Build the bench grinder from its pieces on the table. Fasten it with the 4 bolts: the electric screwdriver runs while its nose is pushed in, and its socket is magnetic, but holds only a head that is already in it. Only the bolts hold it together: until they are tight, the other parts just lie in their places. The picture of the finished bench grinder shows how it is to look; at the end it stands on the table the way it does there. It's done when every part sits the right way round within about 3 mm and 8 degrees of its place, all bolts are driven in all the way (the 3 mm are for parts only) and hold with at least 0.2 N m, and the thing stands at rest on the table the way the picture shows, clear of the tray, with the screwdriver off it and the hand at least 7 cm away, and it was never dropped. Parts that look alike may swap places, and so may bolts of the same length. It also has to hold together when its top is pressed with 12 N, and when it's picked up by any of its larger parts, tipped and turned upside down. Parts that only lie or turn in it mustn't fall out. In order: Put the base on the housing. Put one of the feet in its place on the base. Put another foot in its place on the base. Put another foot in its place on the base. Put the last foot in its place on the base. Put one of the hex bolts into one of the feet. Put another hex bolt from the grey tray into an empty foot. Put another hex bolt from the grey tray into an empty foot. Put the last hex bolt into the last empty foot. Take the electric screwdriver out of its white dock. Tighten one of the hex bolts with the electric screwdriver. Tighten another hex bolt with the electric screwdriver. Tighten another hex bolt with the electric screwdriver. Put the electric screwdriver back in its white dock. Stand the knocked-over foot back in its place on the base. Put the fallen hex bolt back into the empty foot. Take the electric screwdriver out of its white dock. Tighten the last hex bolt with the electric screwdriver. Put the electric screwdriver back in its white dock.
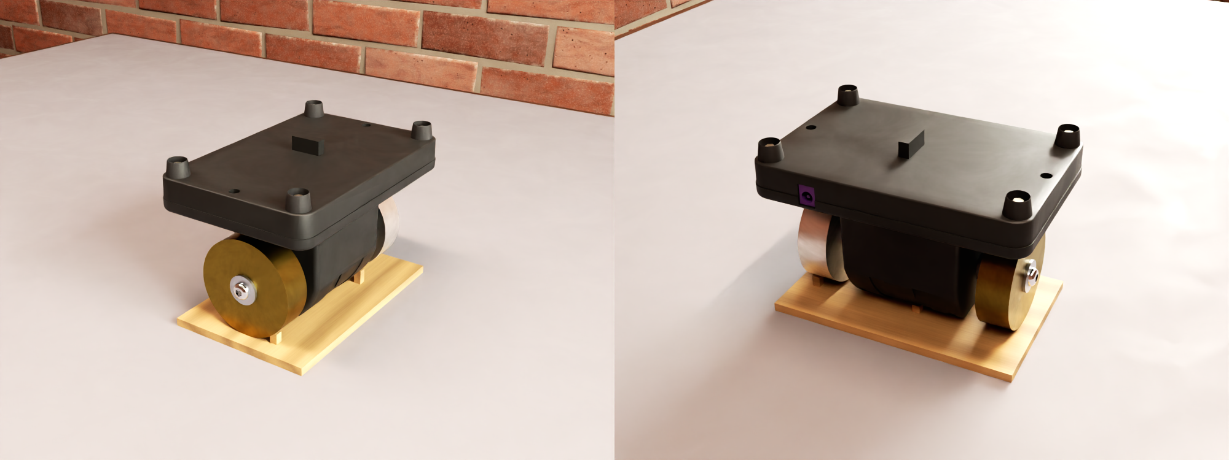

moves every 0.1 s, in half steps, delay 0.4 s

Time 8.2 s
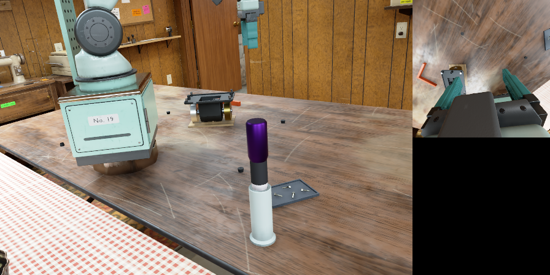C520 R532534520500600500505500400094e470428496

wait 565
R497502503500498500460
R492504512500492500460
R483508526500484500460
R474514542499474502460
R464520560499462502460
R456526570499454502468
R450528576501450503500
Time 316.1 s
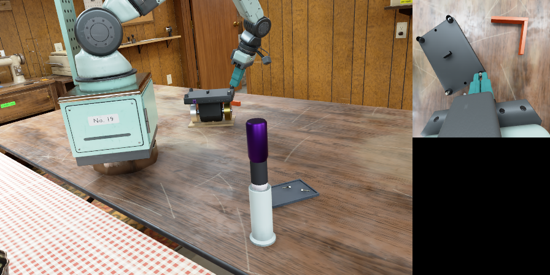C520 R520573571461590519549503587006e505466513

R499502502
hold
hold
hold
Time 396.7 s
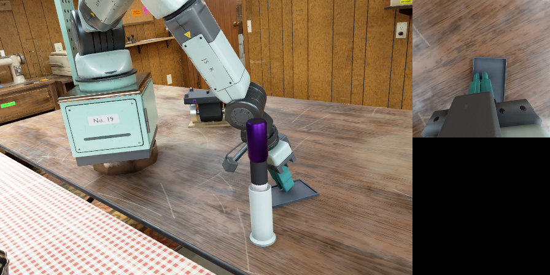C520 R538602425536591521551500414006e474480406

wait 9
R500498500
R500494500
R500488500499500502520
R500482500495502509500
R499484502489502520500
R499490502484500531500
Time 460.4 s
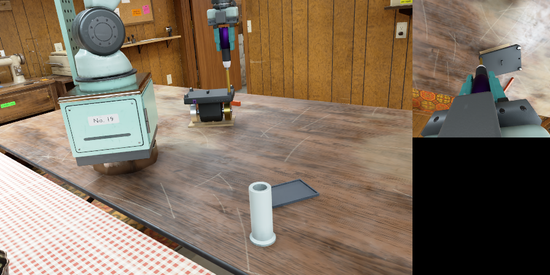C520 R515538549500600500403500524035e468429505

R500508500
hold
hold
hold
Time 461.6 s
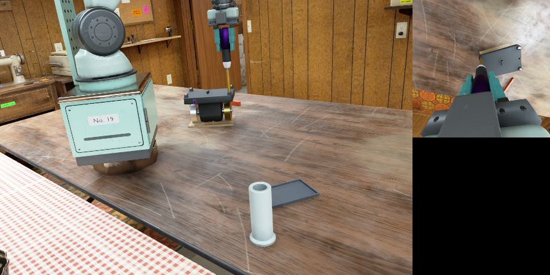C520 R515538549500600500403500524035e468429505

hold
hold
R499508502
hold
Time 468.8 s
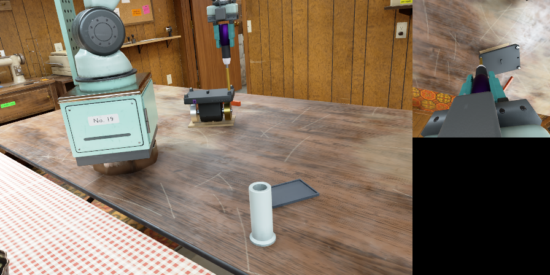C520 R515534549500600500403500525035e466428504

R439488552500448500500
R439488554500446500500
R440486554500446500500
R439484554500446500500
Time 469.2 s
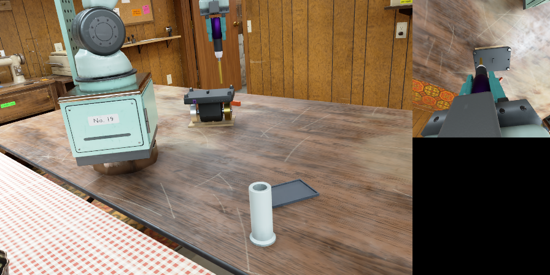C520 R508530554500600500400500507035e462426503

R440486550499448502500
R442490551499450502500
R456496538502462501500
R469500526502474501500e506506508
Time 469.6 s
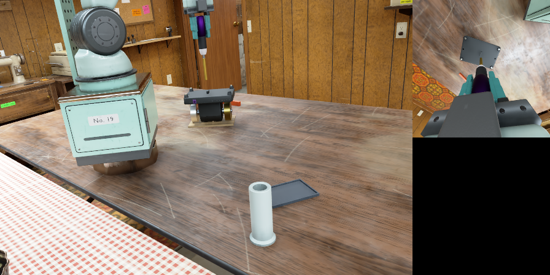C520 R493527567500600500407500462035e459426506

R486504512500488500500
R496506505
hold
hold
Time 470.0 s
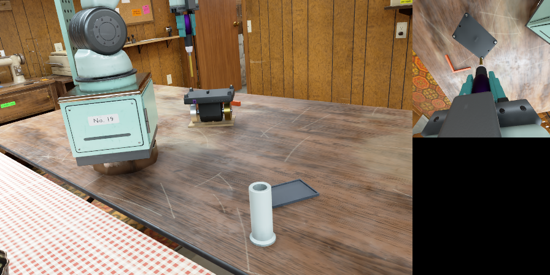C520 R481525577500600500426500432035e458426510

hold
hold
hold
hold
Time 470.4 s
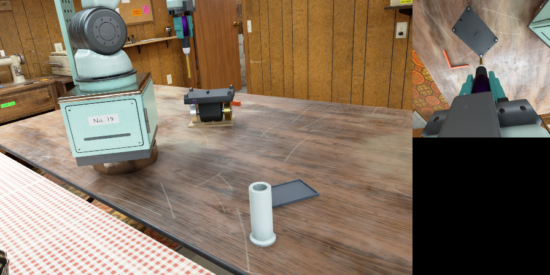C520 R480526579500600500430500428035e459427511

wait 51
R501500498
R501502498
R500506500
R500508500
R500510500
R498510499
R498510499
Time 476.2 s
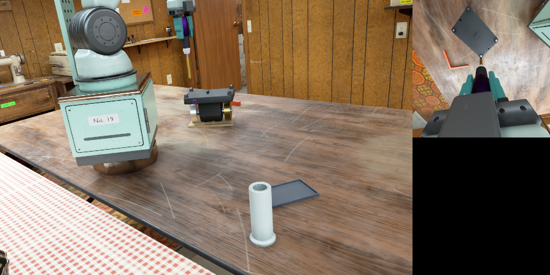C520 R480527579500600500430500428035e459427511

R500508500
R500508500
R499508502
R499510502
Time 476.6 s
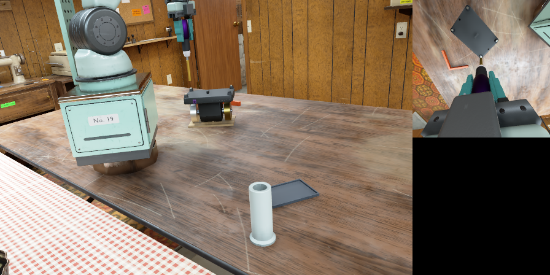C520 R479529578500600500430500428035e460428512

R500510500
R501510498
R499510497
R500510500
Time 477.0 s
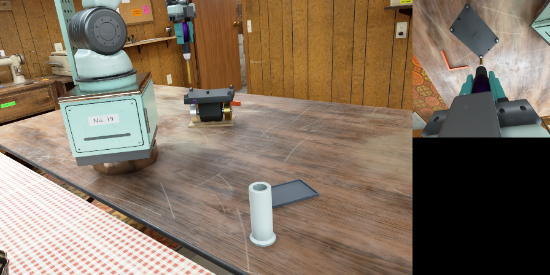C520 R479531579500600500430500428035e461428512

R500508500
R500506500
R500504500
R500504500
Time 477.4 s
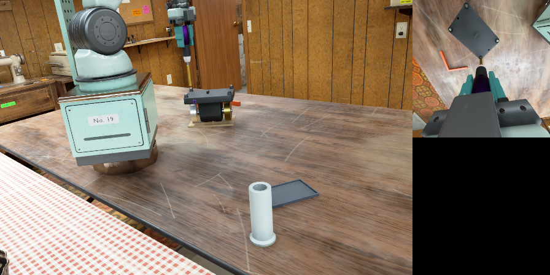C520 R479534578500600500430500428035e461429513

R500506500
R500508500
R500506500
hold
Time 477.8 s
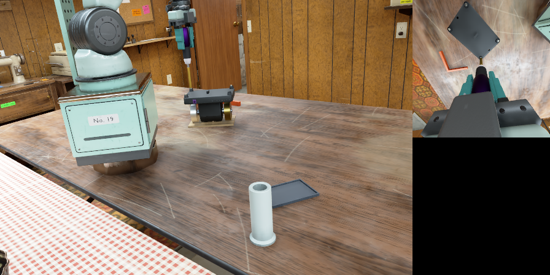C520 R479536578500600500430500428035e462430514

R500506500
hold
R501508498
hold
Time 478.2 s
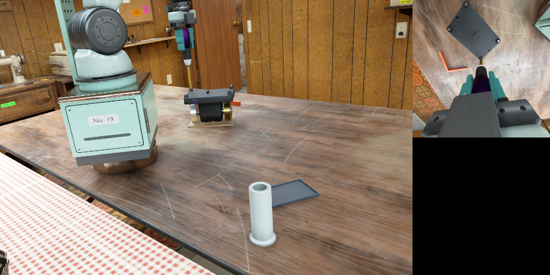C520 R479537578500600500430500428035e462430515

R500508500
hold
hold
hold
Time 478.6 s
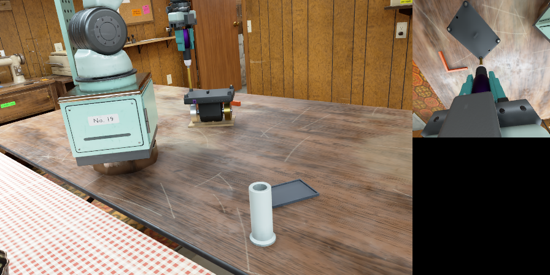C520 R479537578500600500430500428035e462430515

R500506500
hold
hold
R498506499
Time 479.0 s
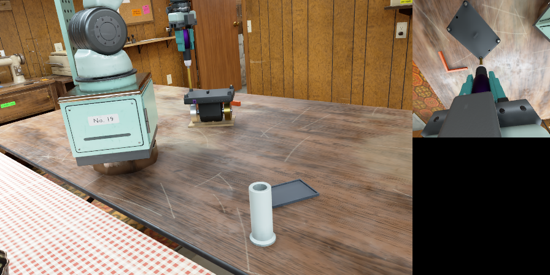C520 R479537579500600500430500428035e463430515

hold
hold
R498508499
hold
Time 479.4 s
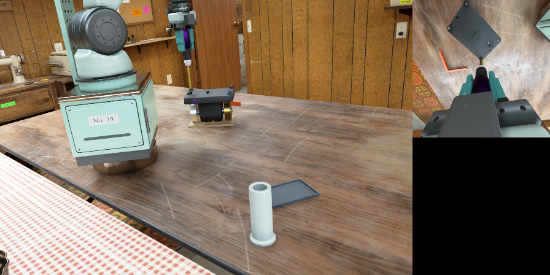C520 R479538579500600500431500428035e463430515

hold
hold
hold
hold
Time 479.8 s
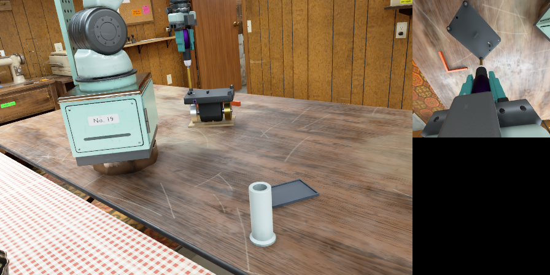C520 R479538579500600500430500428035e462430515

hold
hold
R498508499
hold
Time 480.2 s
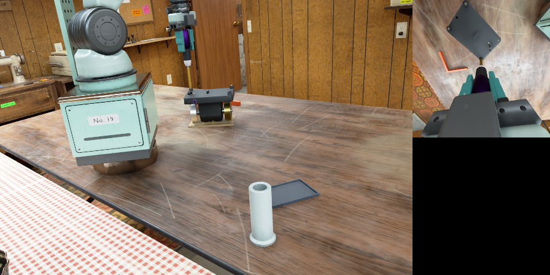C520 R479538579500600500430500428035e463430515

R499508497
hold
R498510499
hold
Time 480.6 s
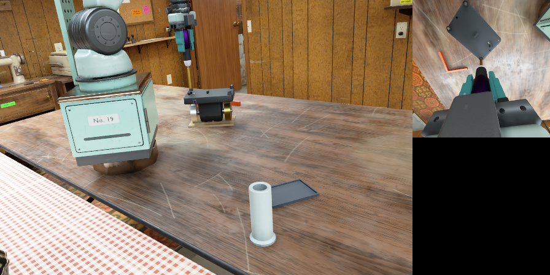C520 R479538579500600500430500428035e463430515

hold
hold
hold
hold
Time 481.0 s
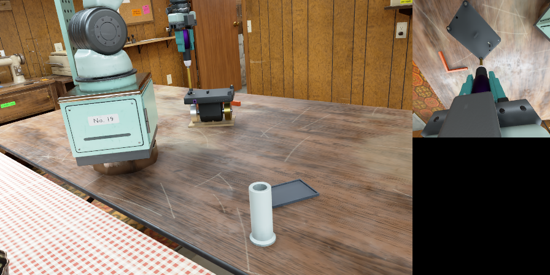C520 R479538579500600500430500428035e463430515

hold
hold
R498512499
hold
R500498500500500500500
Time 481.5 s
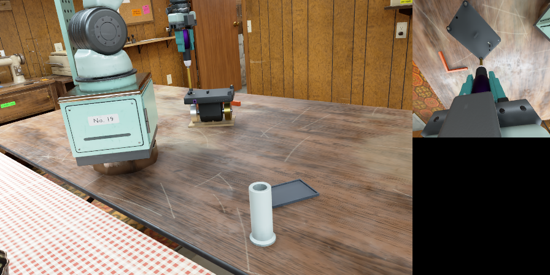C520 R479538579500600500430500428035e463430515

hold
hold
hold
hold
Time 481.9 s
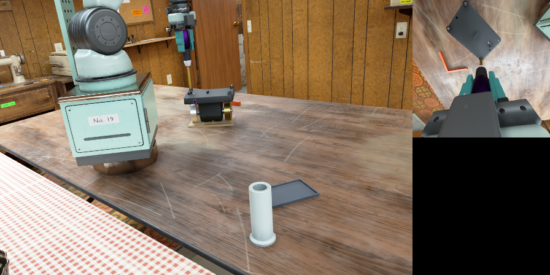C520 R479538579500600500430500428035e462430516

hold
hold
hold
hold
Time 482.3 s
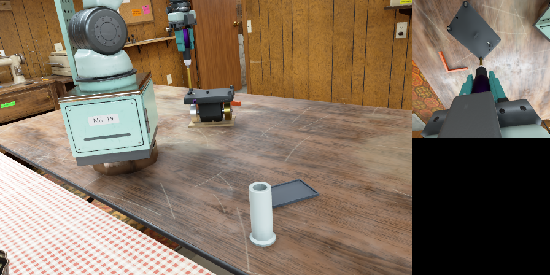C520 R479537579500600500430500428035e462430515

hold
hold
hold
hold
hold
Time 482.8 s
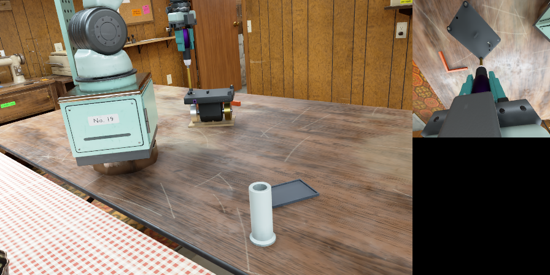C520 R479537579500600500430500428035e462430515

R498504499502500501500
hold
R500504500
R500506500
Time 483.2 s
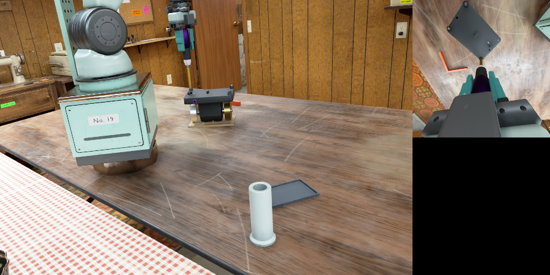C520 R479537579500600500430500428035e462430515

R500508500
R500510500
R501510498
hold
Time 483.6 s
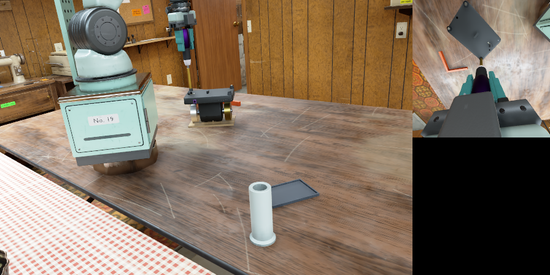C520 R479537579500600500430500428035e462430515

hold
R501510498
hold
R499510497
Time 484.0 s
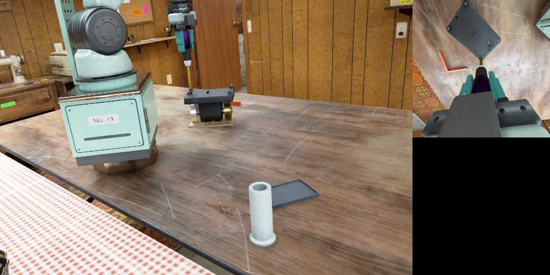C520 R479538579500600500430500428035e463430515

hold
hold
hold
hold
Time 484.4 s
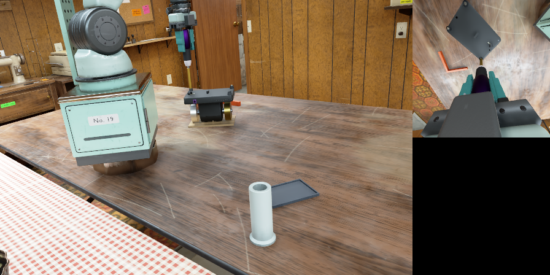C520 R479538578500600500430500428035e463430515

hold
hold
R501512498
hold
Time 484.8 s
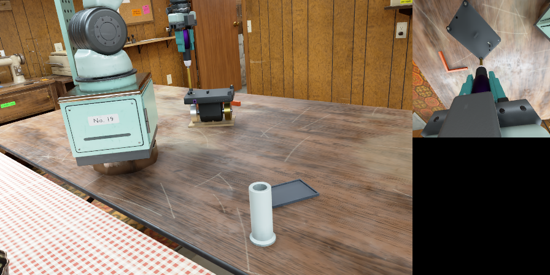C520 R479538578500600501430500428035e462430515

hold
R498514499
hold
R500498500
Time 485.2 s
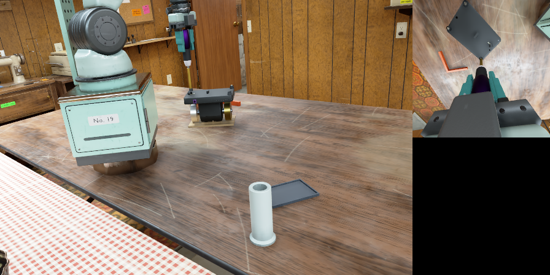C520 R479538578500600500430500428035e463430515

R501498498
hold
hold
hold
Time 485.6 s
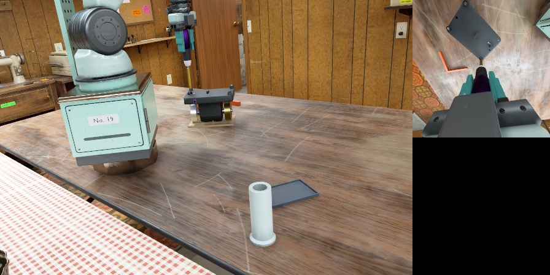C520 R479538579500600500430500428035e462430515

hold
hold
hold
hold
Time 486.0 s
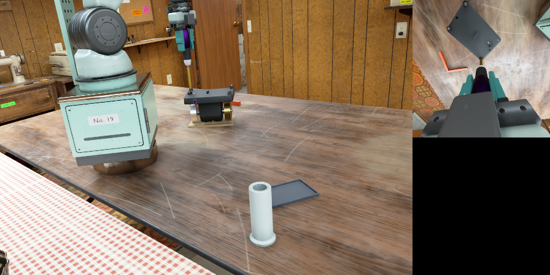C520 R479537578500600500430500428035e462430515

hold
hold
hold
hold
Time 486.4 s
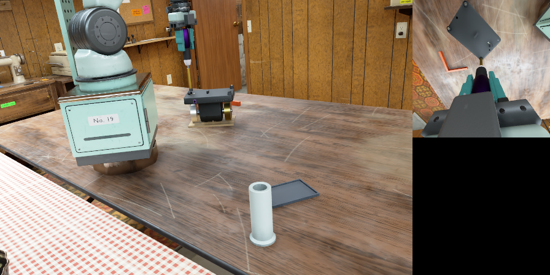C520 R479537578500600500430500428035e462430515

hold
hold
R499504497
hold
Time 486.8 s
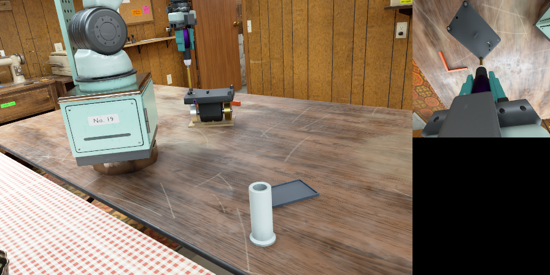C520 R479537578500600500430500428035e462430515

R498506499
R498508499
R498510499
hold
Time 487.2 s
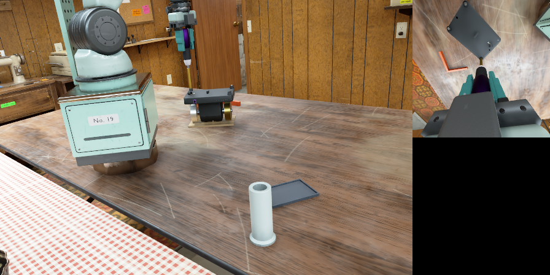C520 R479537578500600501430500428035e462430515

R499508497
R499508497
hold
R500508500
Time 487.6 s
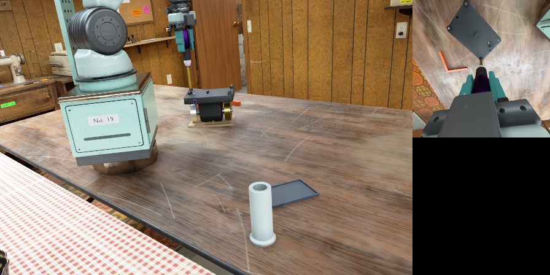C520 R479538578500600500431501428035e462430515

hold
hold
R498510499
hold
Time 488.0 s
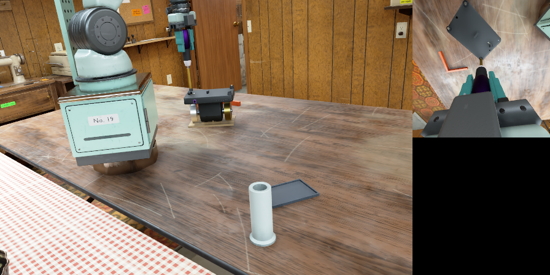C520 R479538578500600501430501428035e462430515

hold
hold
R499512497
hold
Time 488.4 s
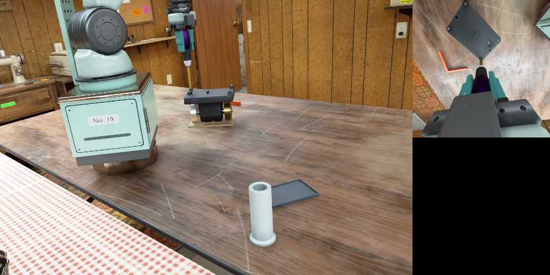C520 R479538579500600500430500428035e462430515

hold
R500514500
hold
R500498500
hold
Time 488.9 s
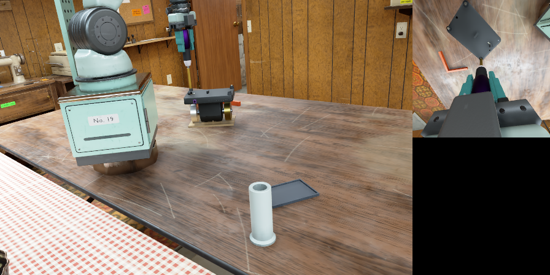C520 R479538578500600500430501428035e462430515

hold
hold
R498504499
hold
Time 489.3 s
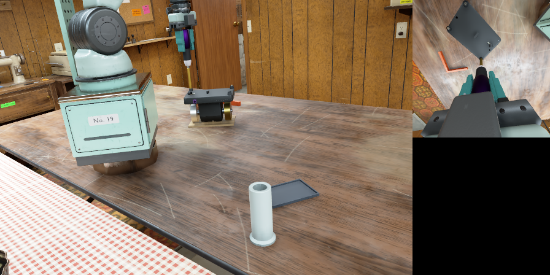C520 R479537579500600500430500428035e462430515

hold
hold
hold
hold
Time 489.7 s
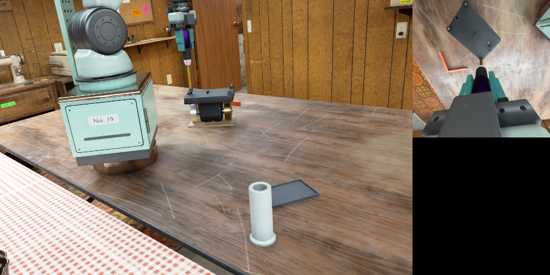C520 R479537579500600500430500429035e462430515

hold
hold
hold
hold
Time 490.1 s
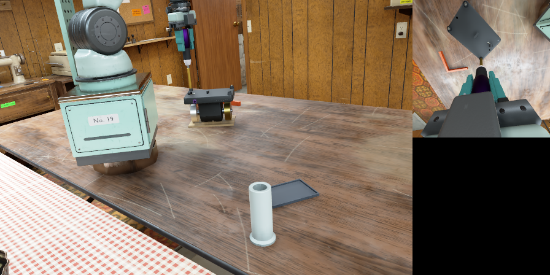C520 R479537578500600500430500428035e462430515

hold
hold
R498506499
R500508500
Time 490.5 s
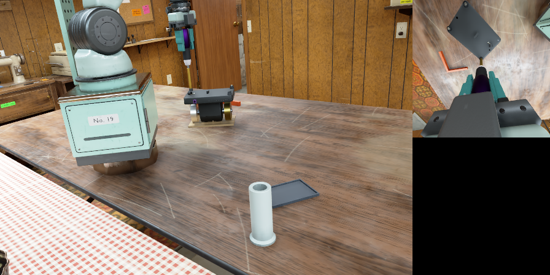C520 R479537578500600500430500428035e462430515

R501508498
R501508498
R498510499
R498510499
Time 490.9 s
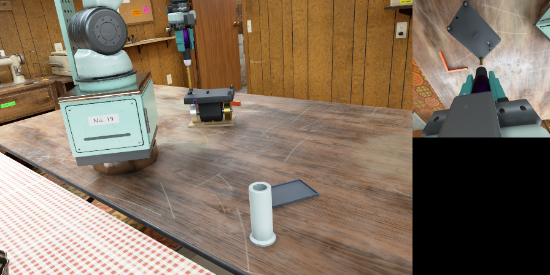C520 R479537578500600500430501428035e462430515

hold
R501510498
hold
hold
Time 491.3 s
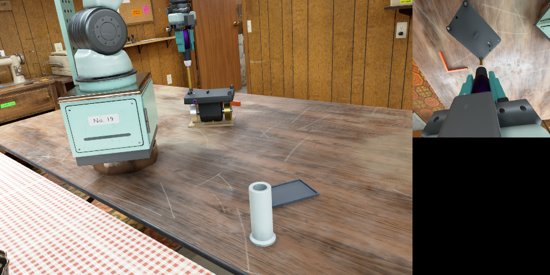C520 R479538578500600500430500428035e462430515

hold
R498510499
hold
hold
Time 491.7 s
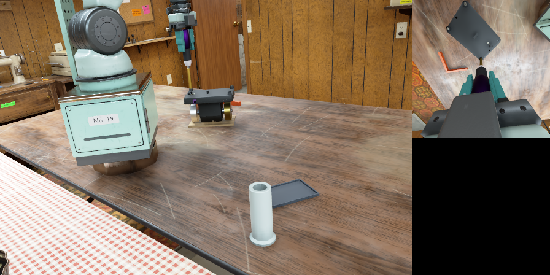C520 R480538578500600500430500429035e462430515

hold
hold
R498512499
hold
